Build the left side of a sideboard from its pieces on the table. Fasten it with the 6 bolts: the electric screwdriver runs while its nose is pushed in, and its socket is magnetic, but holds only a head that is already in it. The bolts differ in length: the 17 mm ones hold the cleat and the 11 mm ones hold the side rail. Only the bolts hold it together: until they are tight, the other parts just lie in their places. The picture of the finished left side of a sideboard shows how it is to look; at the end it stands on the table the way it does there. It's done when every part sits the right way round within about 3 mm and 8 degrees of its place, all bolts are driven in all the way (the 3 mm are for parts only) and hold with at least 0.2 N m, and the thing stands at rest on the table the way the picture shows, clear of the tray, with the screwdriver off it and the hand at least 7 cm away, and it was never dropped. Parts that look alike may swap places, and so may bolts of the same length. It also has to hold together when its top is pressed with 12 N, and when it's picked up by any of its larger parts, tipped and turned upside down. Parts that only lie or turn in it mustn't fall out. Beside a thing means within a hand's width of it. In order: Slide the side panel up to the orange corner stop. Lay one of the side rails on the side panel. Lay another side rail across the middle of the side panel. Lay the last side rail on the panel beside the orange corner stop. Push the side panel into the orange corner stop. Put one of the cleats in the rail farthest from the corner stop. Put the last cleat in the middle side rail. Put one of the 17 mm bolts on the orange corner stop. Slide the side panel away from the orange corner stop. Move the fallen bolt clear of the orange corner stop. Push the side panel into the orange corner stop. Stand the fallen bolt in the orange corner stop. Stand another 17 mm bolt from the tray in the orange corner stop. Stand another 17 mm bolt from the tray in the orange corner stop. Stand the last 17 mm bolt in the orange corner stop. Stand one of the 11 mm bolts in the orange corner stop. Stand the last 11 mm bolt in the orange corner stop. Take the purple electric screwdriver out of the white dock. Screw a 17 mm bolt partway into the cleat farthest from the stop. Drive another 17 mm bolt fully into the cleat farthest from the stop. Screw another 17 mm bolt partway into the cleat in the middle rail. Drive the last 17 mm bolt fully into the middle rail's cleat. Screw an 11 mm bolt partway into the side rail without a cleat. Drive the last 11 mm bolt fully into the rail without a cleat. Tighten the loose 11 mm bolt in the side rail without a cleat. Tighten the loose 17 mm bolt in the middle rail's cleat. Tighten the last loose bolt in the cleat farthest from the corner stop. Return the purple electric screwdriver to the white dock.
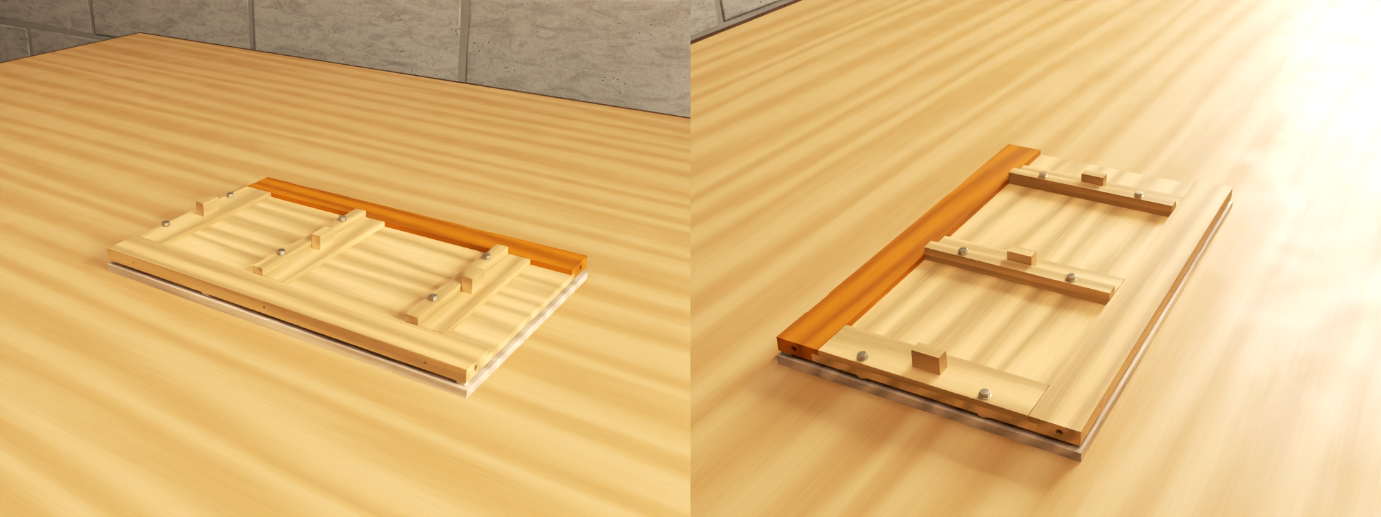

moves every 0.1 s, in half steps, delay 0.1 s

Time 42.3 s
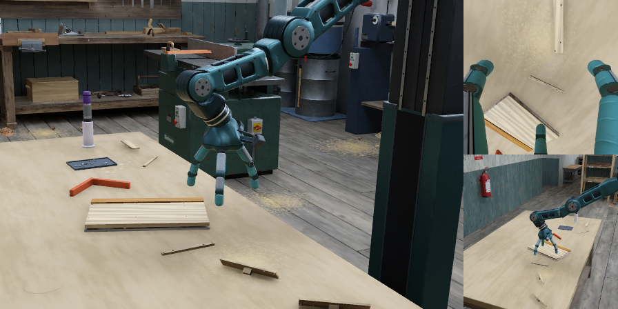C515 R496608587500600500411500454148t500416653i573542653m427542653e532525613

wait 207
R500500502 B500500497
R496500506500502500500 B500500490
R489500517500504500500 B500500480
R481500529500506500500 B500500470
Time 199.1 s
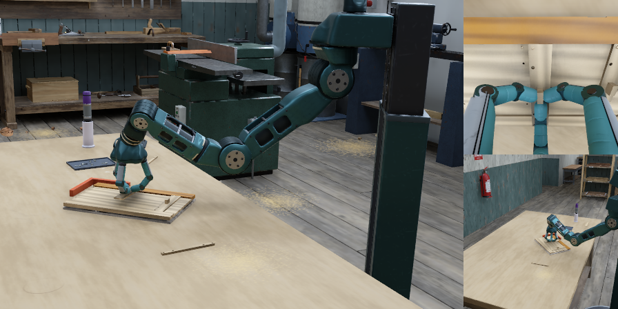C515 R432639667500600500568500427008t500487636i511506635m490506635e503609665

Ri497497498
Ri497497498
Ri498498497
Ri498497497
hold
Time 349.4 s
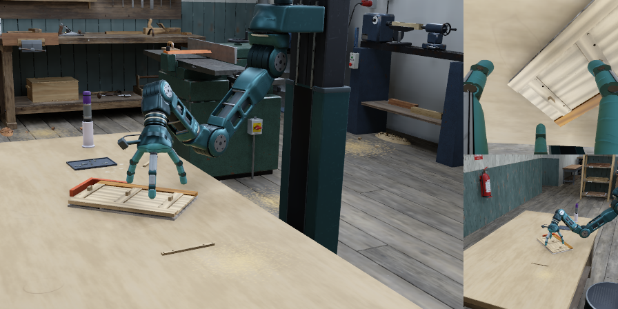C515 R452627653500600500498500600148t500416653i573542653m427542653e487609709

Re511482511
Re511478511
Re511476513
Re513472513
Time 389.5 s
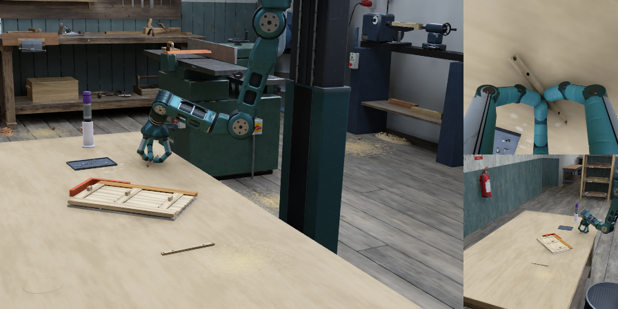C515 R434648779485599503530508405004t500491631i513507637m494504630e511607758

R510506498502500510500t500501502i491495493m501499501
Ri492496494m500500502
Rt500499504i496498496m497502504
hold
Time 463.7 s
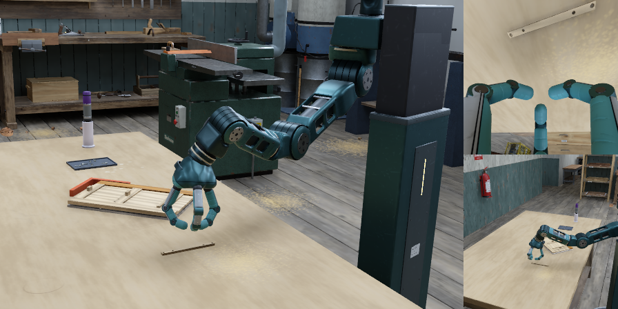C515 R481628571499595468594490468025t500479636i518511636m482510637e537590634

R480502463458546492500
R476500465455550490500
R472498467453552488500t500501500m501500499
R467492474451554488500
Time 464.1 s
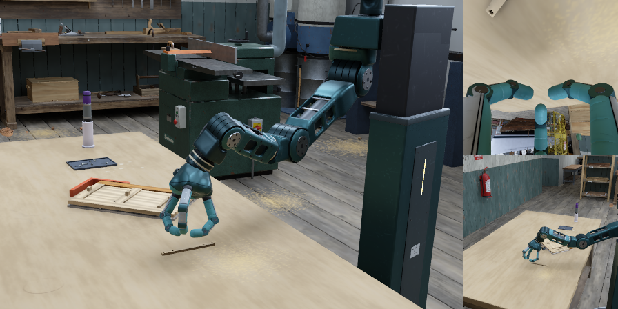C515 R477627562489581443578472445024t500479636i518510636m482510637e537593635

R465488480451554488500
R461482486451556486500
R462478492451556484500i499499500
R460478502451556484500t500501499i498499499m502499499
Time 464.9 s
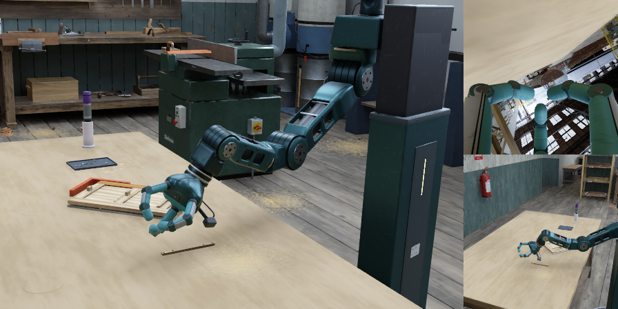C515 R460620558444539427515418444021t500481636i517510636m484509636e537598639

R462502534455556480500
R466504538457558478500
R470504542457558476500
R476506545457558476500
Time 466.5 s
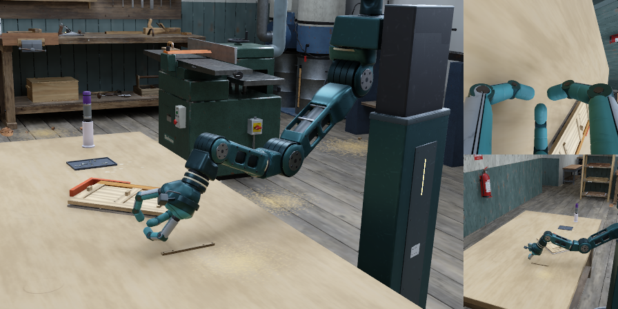C515 R453635594428568516476454586021t500481637i517510636m483510636e535604645

R543516510468552466500
R542510504468548468500
R542508500470546467500
R540506496474542469500
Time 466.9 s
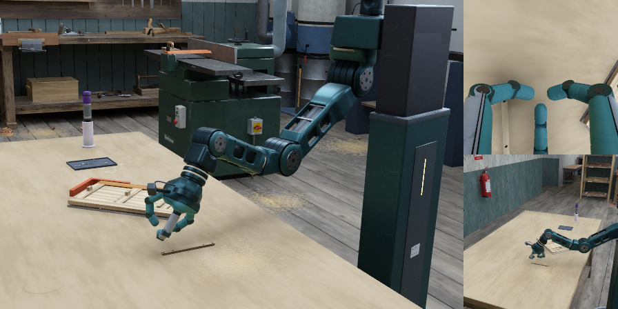C515 R462639596454587519502479598021t500481637i517510636m483510636e534605646

R538506492477540471500
R538506490477538473500
R535504488479536473500
R533504488481532475500
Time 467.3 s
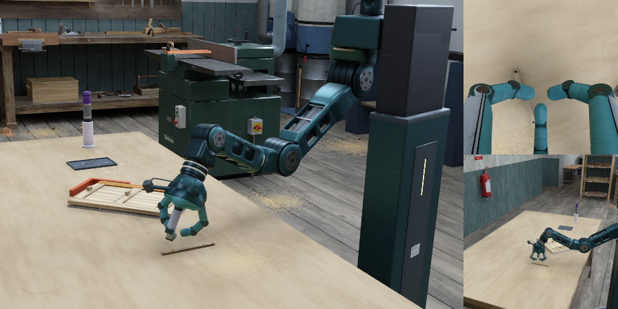C515 R471640595478597512528494596021t500481637i517510636m483510636e534605647

R529508487481530475500
R523516489485524481500
R516524491491516486500
R510526496
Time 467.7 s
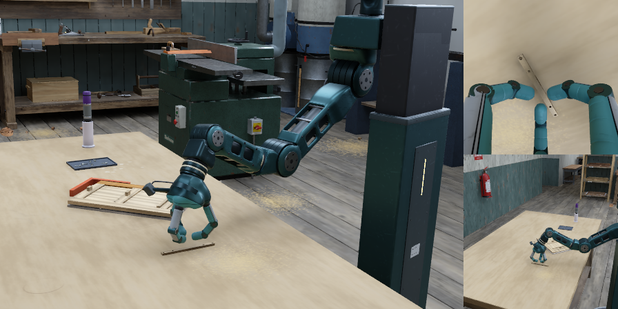C515 R477642592497600502548500588021t500481637i517510636m483510636e533606648

R504522498498502498500t500501500i499499501m501500501
R500518500t500502499i498499499m502499499
R500514500t500504497i495497497m505497497
R500510500t500506496i493496495m507496495
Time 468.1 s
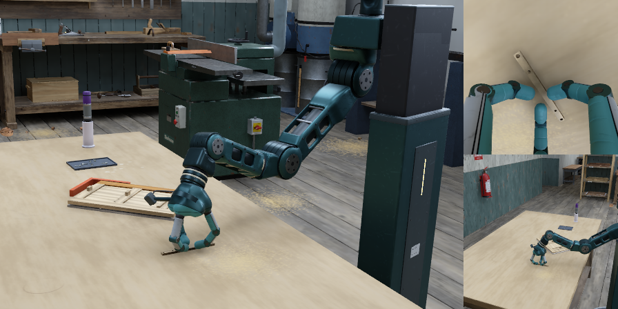C515 R479647591500600500551500586020t500482637i516509636m484509636e534607649

Rt500506497i493496496m507496496
Ri494497497m506497497
hold
hold
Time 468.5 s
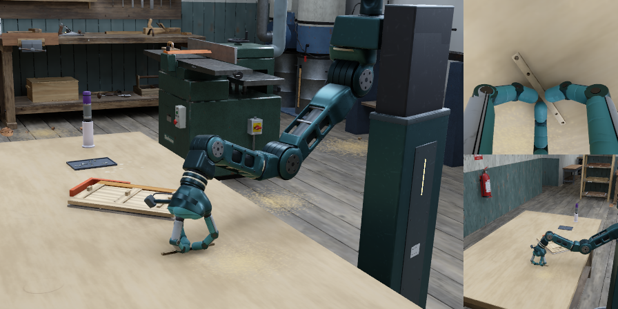C515 R479648591500600500551500586011t500487634i514508635m489506633e534608649

hold
Rt500503499i492495495m505497498
hold
hold
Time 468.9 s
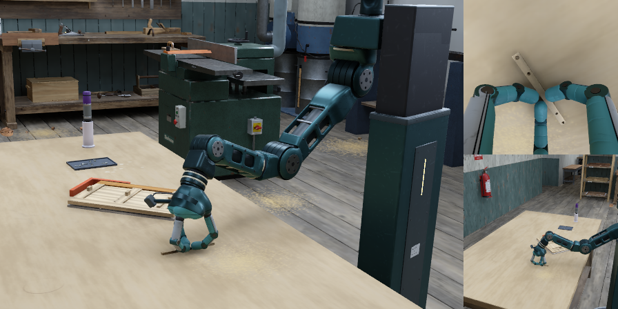C515 R479648591500600500551500586010t500488633i514508635m490506633e534608649

hold
hold
hold
hold
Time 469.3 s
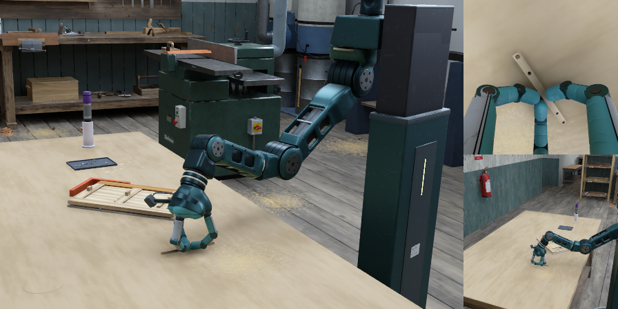C515 R479648591500600500551500586008t500490633i514508636m491505633e534608649

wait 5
R500500500
hold
R500498500
Ri491495494
R500502502496500498500
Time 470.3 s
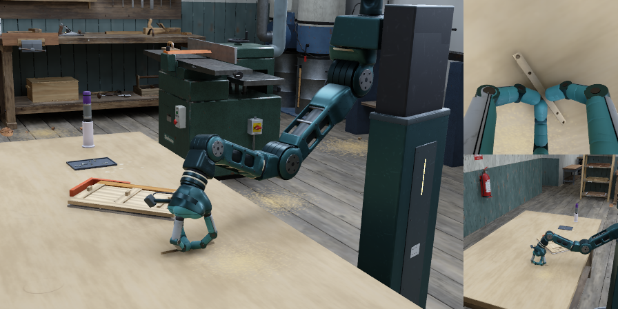C515 R479648591500600500551500586007t500490633i514508636m492505632e534608649

R498504504494500496500m502499499
R496504508492500494500
R495506510490500493500
R493506512486500493500
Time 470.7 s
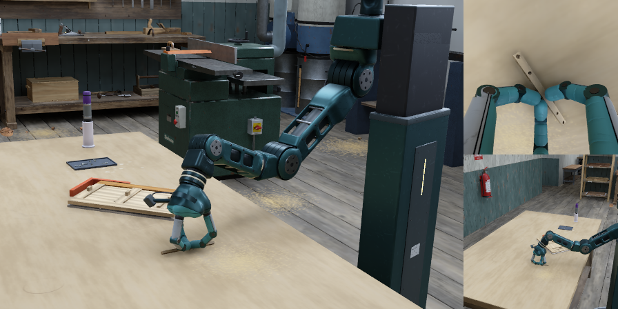C515 R479648591502600496551502586006t500490632i513508637m493504631e534608651

R491506514484500491500
R491506514486500491500t500500502
R493506514488502493500
R495506510492502494500t500499504i495497496m499501503
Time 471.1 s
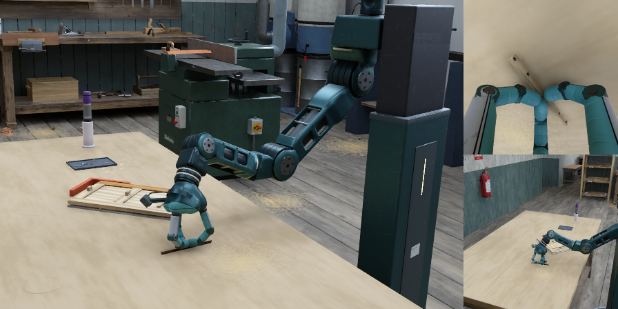C515 R478648593508599485550509586004t500491631i513507637m494504630e532610655

hold
Rt500498504i496498496m498501503
Rt500499504i495497496m498501503
Rt500499503i495497495m499501502
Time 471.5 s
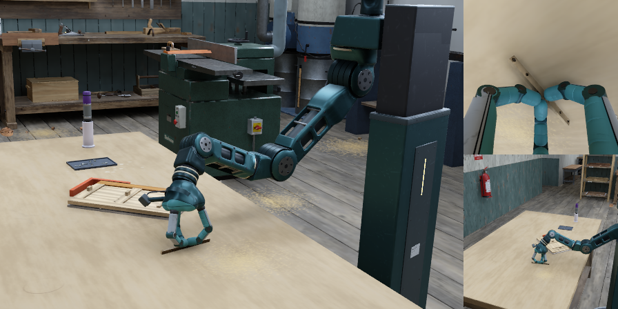C515 R477648593510598481551511585004t500491631i513507638m494504631e532611657

Rt500500503i494497495
Rt500499503i495497495m498501502
R498508504t500496504i498499497m496502504
R498506506t500489505i505503498m489506505
Rt500487505i506503498m488507505
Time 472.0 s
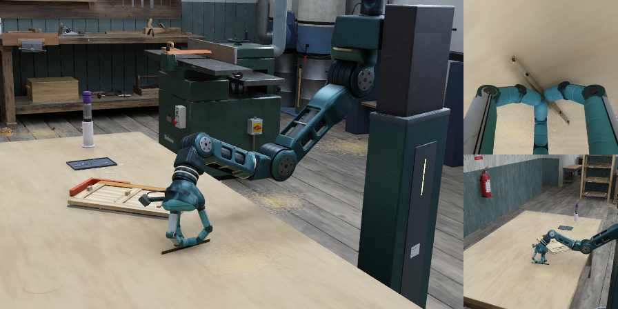C515 R477647593510598481551511585004t500491632i513507638m493504631e532611657

R498504504t500486505i506503498
Rt500489505i503502500
Rt500491505
Rt500495504
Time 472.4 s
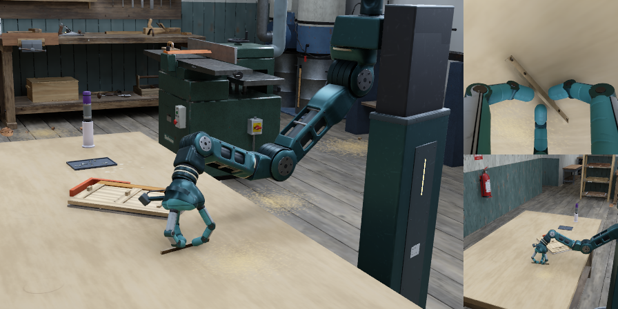C515 R477647594510598482551511585026t500479635i519511636m482510636e531611657

Rt500502500i500500501
Rt500504498
Rt500504498
R500498498i500500501
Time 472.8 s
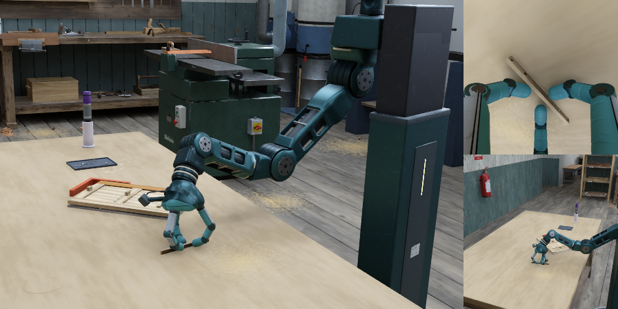C515 R477648594510598482552510585027t500476637i518511636m481511636e531611657

R500488500i500500502
R498476502
R495462512506500504500i500500501
R491454522512500507500i500500499
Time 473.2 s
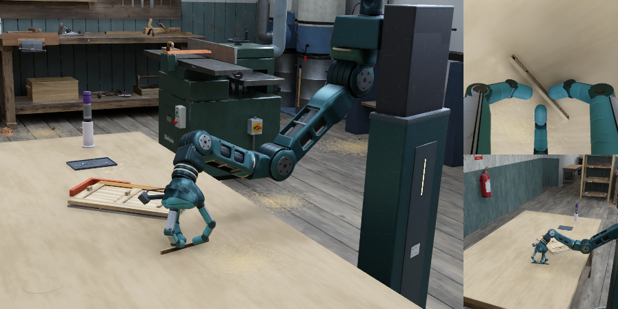C515 R477645594510598482551510585026t500478636i518511637m481511636e531611657

R489450531518500509500
R488448535521500511500
R487454531519502511500
R491466524514502507500
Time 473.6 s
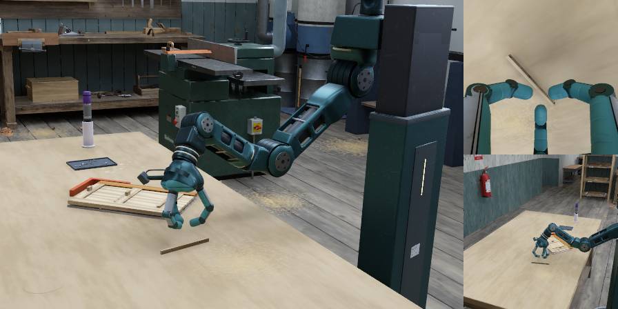C515 R475635600503600493551504586026t500478636i518511637m481511636e529607655

R495480514508500504500
hold
R500500500
hold
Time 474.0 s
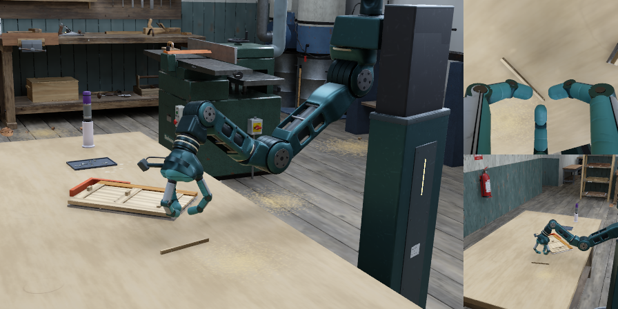C515 R473631604500600500551500586026t500478636i518511636m481511636e528605654

hold
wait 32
R502504496500498500500t500497500i503502500m497502500
R505520486500492500500
R509540474500486500500t500497500i503502500
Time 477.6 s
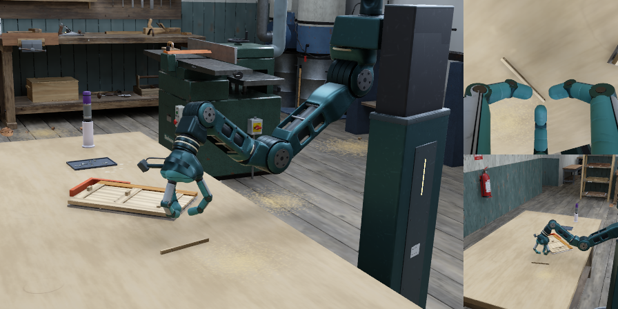C515 R473631603500600500550500586029t500477636i520511636m480512636e528605654

R514558461502480500500t500495500i505503500m495503500
R516564459500480500500
R513552471500486500500m497502500
R505536488
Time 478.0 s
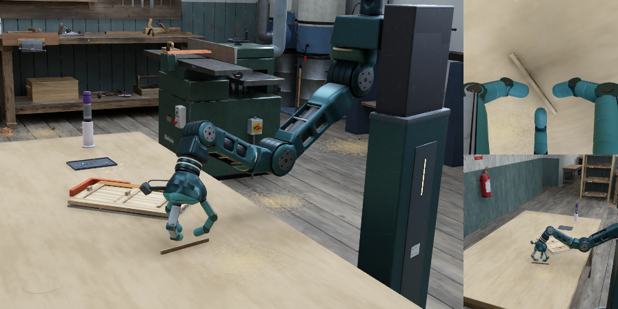C515 R476643596500600501539499592040t500472636i524514636m475514636e531606652

R500522496498498500500
R500516500
R498512502
R498506502
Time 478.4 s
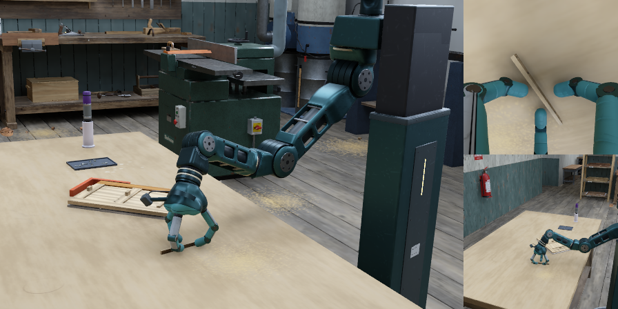C515 R476648595500600500537500593041t500471636i525515637m475515636e532607652

R498502504
R498498504
R498496506
R496496506
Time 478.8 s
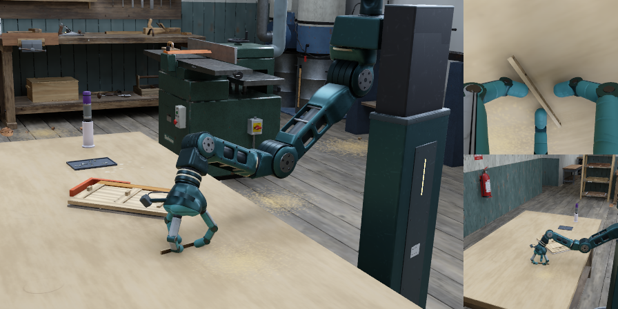C515 R476648596500600500537500593041t500471636i525515637m475515636e532608652

R496496506
R496496506
R496498506
R496498506
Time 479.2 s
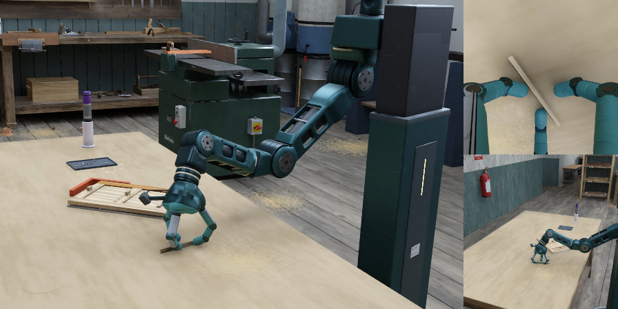C515 R475647597500600500537500593041t500471636i525515637m475515636e531608653

R496498506
R496492504
R498482502
R498472502t500502500
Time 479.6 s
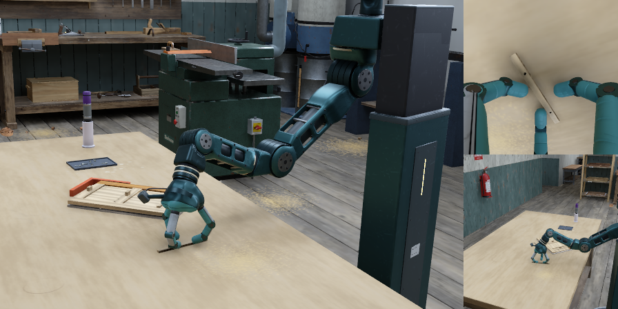C515 R474646598500600500537500593041t500471636i525515637m475515636e531607653

R493462510t500504499i497498499m503498499
R487456523t500506498i494497497m506497497
R484450531t500506497i491495495m508495495
R482452535t500503499i495497498m505497498
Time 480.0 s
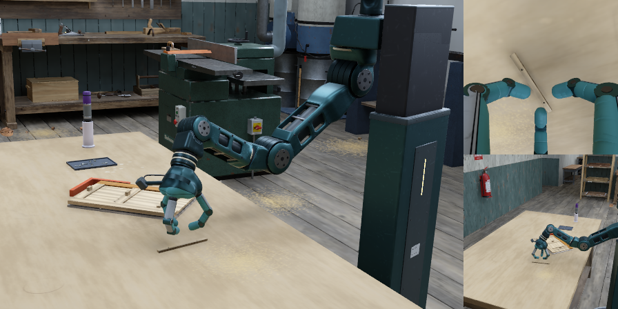C515 R473638601500600500537500593032t500476635i522512635m478512635e529605654

R483460529t500504499i495497498m505497498
R489474519t500504499i496498499m504498499
R495488510t500505499i496498499m504498499
Rt500504499i496498499m504498499
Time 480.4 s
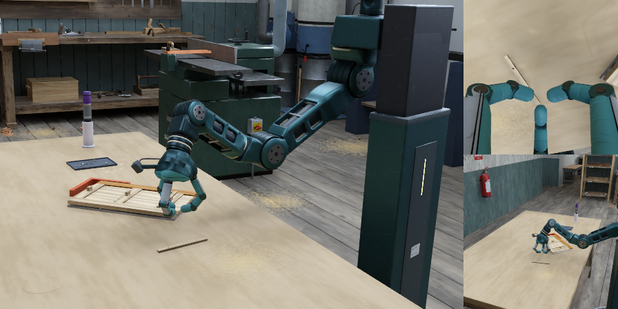C515 R470631606500600500537500593020t500481633i515509632m484509632e525603656

Rt500497503i504502504m496502504
hold
hold
Rm498501502
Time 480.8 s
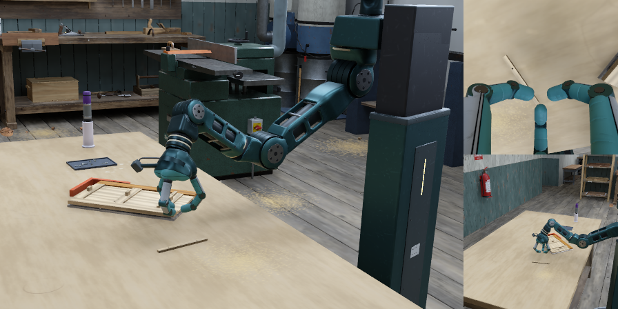C515 R469631606500600500537500593024t500480636i517510635m482510635e525602656

hold
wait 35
R502506494
R503516484
R505532470500502500500i499500501m501499500
